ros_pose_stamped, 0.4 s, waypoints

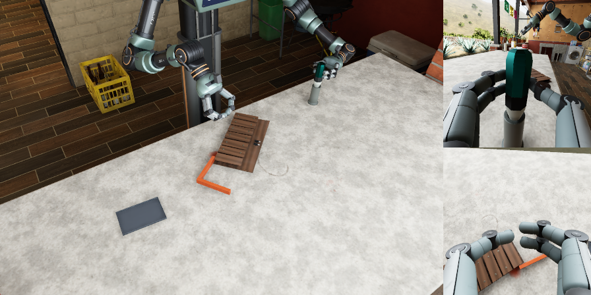R 548 -290 261, 71 14 -69, 18 -98 -1, 6, tips 0 -13 129, 12 11 130, -12 11 130. L 421 290 157, 26 -97 2, -97 -26 1, 27, tips 0 23 145, 12 -21 147, -12 -22 146. Base. Camera 1248 -774 964, -59 39 -70, 55 83 0
right_pose: {position: {x: 0.5476, y: -0.2900, z: 0.2609}, orientation: {x: -0.917, y: -0.082, z: -0.389, w: 0.040}}
right_gripper: {position: 0.0062}
right_thumb: {thumb_x: 0.0000, thumb_y: -0.0125, thumb_z: 0.1293}
right_index: {index_x: 0.0115, index_y: 0.0106, index_z: 0.1304}
right_middle: {middle_x: -0.0115, middle_y: 0.0109, middle_z: 0.1305}
left_pose: {position: {x: 0.4206, y: 0.2898, z: 0.1566}, orientation: {x: 0.555, y: -0.424, z: 0.565, w: 0.438}}
left_gripper: {position: 0.0270}
left_thumb: {thumb_x: 0.0000, thumb_y: 0.0229, thumb_z: 0.1449}
left_index: {index_x: 0.0115, index_y: -0.0210, index_z: 0.1465}
left_middle: {middle_x: -0.0115, middle_y: -0.0215, middle_z: 0.1461}
base: {forward: 0.0000, left: 0.0000, turn_left: 0.000}

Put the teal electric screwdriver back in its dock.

right_pose: {position: {x: 0.5474, y: -0.2896, z: 0.2611}, orientation: {x: -0.916, y: -0.081, z: -0.390, w: 0.043}}
right_gripper: {position: 0.0070}
right_thumb: {thumb_x: 0.0000, thumb_y: -0.0123, thumb_z: 0.1291}
right_index: {index_x: 0.0115, index_y: 0.0113, index_z: 0.1305}
right_middle: {middle_x: -0.0115, middle_y: 0.0110, middle_z: 0.1304}
left_pose: {position: {x: 0.4204, y: 0.2901, z: 0.1527}, orientation: {x: 0.558, y: -0.425, z: 0.563, w: 0.438}}
left_gripper: {position: 0.0120}
left_thumb: {thumb_x: 0.0000, thumb_y: -0.0034, thumb_z: 0.1337}
left_index: {index_x: 0.0115, index_y: 0.0025, index_z: 0.1368}
left_middle: {middle_x: -0.0115, middle_y: 0.0002, middle_z: 0.1373}
base: {forward: 0.0001, left: -0.0003, turn_left: 0.000}
